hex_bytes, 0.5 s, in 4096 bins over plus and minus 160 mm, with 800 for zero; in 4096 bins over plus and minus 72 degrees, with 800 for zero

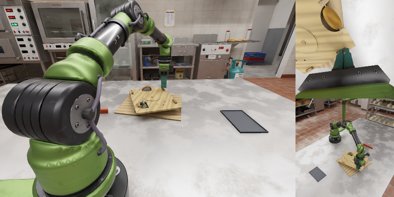R 85 255 710, 1 100 0, 15 0 99, 6. Camera 314, -1 43 90, 100 1 0

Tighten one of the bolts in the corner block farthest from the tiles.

80980B7F38037FD7BBE1F
